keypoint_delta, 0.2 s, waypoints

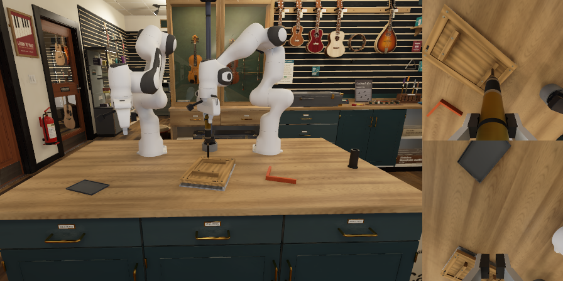R -381 234 1030, 0 100 0, -36 0 93, 7. L -17 210 1164, -1 100 0, -42 0 91, 31. Camera 463, 0 26 97, 100 1 0

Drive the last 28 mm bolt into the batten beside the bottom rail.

R500500500502500496498500504 L501506501513500471488500527
